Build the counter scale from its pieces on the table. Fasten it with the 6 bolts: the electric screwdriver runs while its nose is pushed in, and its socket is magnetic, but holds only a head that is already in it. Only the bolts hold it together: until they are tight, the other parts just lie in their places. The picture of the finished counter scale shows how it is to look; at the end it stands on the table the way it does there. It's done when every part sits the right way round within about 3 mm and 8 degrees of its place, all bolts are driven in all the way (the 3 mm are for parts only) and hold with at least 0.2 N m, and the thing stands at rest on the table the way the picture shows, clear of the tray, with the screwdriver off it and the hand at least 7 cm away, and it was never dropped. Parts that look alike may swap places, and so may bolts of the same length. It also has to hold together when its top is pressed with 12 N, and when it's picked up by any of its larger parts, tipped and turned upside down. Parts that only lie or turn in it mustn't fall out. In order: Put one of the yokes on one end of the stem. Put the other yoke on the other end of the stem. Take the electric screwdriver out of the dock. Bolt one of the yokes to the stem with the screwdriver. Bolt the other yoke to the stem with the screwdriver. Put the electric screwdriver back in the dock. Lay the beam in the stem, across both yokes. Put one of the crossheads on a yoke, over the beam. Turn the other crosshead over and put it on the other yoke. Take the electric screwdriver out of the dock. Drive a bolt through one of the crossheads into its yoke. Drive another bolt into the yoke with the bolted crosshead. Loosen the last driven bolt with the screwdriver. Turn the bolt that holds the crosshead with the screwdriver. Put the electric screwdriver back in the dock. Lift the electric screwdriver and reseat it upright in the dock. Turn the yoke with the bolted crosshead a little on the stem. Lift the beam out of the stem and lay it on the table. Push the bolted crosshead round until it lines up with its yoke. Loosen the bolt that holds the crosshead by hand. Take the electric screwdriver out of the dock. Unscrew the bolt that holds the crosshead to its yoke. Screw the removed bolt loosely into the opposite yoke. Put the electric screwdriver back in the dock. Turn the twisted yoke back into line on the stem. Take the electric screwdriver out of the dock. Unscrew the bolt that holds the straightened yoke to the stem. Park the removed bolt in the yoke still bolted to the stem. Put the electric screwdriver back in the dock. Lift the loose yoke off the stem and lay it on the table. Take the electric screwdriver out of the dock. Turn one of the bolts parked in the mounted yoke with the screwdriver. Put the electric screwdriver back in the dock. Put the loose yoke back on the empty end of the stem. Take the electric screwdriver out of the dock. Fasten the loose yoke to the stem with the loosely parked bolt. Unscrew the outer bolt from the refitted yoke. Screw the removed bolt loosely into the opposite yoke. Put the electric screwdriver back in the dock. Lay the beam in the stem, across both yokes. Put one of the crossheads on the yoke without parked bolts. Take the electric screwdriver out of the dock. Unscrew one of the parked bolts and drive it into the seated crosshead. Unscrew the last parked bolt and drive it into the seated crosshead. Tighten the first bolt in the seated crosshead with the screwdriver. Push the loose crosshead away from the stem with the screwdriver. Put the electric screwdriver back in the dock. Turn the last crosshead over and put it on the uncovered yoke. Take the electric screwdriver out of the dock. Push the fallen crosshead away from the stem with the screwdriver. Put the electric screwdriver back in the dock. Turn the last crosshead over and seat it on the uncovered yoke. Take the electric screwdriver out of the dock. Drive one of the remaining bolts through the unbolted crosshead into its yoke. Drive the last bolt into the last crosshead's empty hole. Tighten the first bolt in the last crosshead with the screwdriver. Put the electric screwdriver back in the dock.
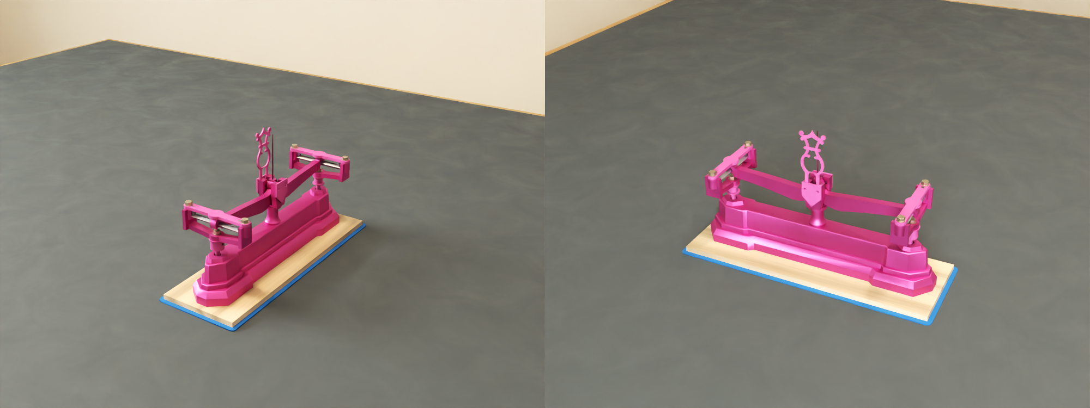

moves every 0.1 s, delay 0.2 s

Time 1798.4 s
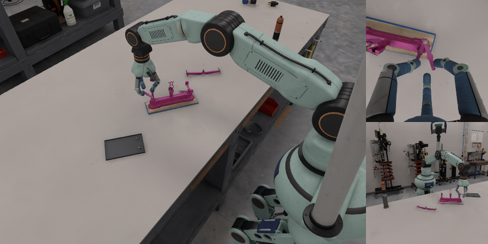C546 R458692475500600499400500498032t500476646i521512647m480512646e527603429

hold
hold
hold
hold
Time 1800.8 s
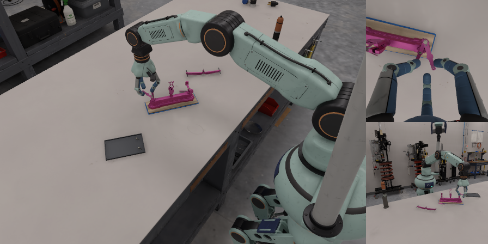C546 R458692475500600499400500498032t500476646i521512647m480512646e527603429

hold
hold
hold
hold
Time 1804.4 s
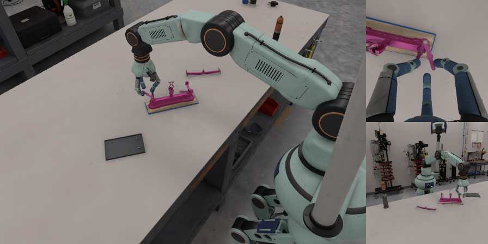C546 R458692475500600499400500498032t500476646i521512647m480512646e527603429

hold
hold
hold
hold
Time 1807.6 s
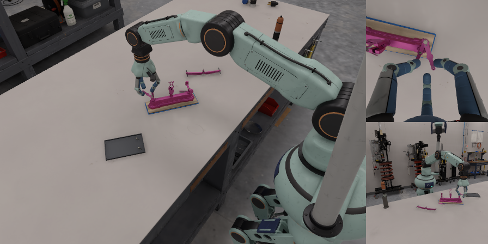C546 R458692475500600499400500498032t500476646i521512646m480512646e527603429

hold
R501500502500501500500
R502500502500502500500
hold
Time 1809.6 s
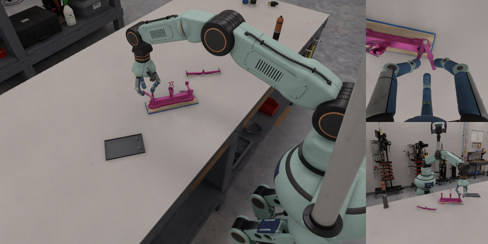C546 R458692475499600499400499501032t500476646i521512647m480512646e527603429

Ri493494496
hold
hold
hold
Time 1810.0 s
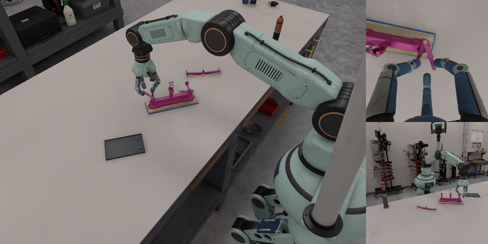C546 R458692475499600499400499501032t500476646i521512647m480512646e527603429

hold
hold
hold
hold
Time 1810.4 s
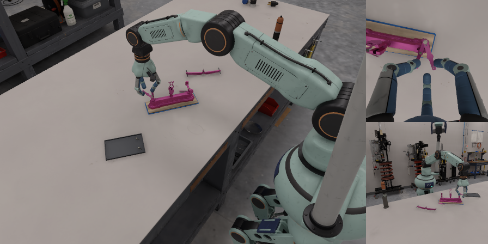C546 R458692475499600499400499501032t500476646i521512646m480512646e527603429

hold
hold
Ri493494497
hold
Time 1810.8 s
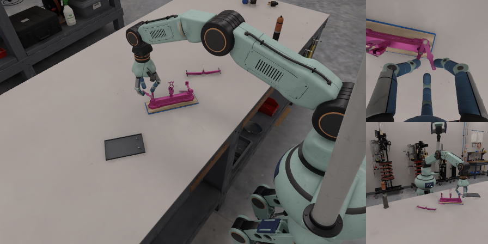C546 R458692475499600499400499501032t500476646i521512646m480512646e527603429

hold
hold
hold
hold
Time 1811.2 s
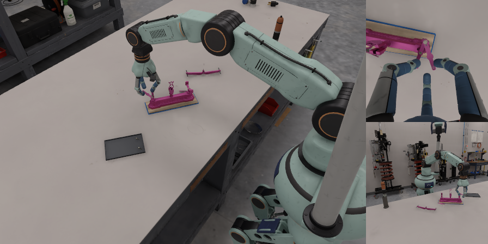C546 R458692475499600499400499501032t500476646i521512646m480512646e527603429

hold
hold
hold
hold
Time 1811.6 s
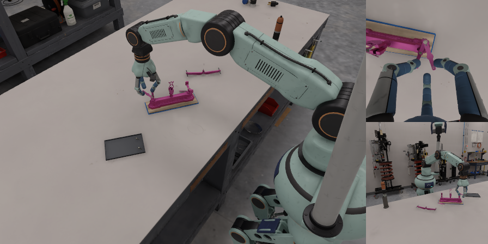C546 R458692475499600499400499501032t500476646i521512646m480512646e527603429

hold
hold
hold
hold
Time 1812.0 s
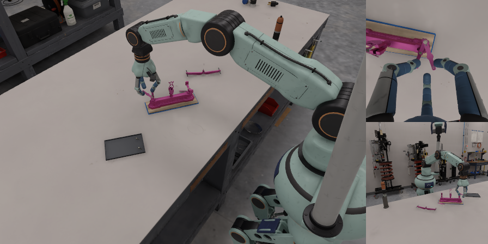C546 R458692475499600499400499501032t500476646i521512646m480512646e527603429

hold
hold
hold
hold
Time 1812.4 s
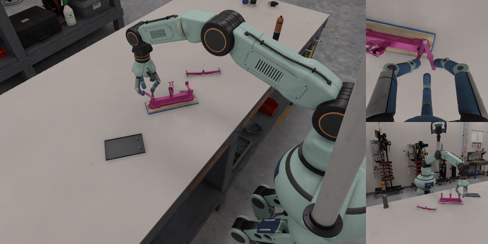C546 R458692475499600499400499501032t500476646i521512646m480512646e527603429

hold
Ri492493497
hold
hold
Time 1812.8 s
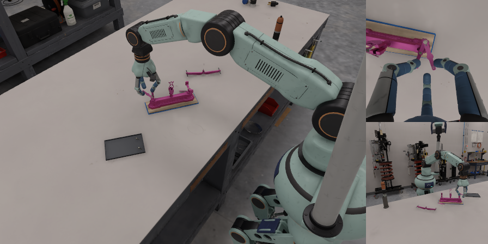C546 R458692475499600499400499501032t500476646i521512646m480512646e527603429

hold
hold
hold
hold
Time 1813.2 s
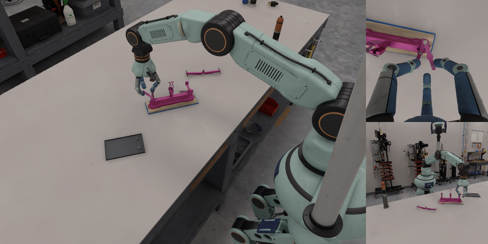C546 R458692475499600499400499501031t500476646i521512647m480512646e527603429

hold
hold
hold
hold
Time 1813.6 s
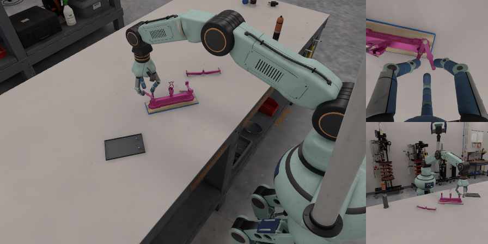C546 R458692475499600499400499501031t500476646i521512647m480512646e527603429

hold
Ri493494496
hold
hold
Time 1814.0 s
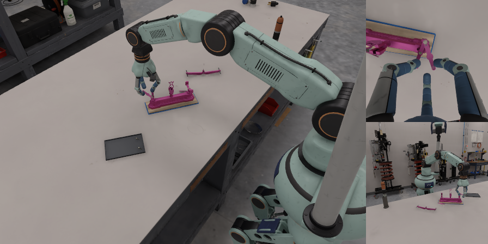C546 R458692475499600499400499501031t500476646i521512647m480512646e527603429

hold
Ri493494497
hold
hold
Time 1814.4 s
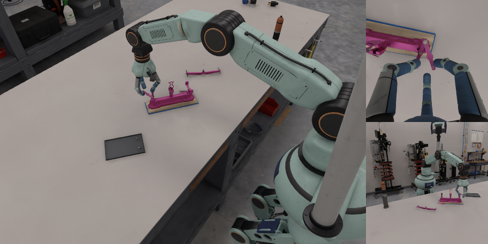C546 R458692475499600499400499501031t500476646i521512646m480512646e527603429

hold
hold
hold
hold
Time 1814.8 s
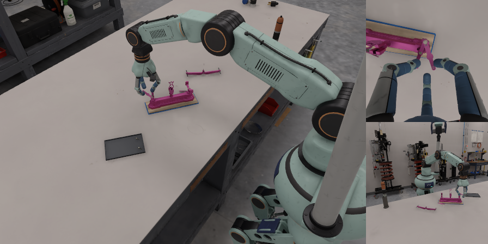C546 R458692475499600499400499501032t500476646i521512646m480512646e527603429

hold
hold
hold
hold
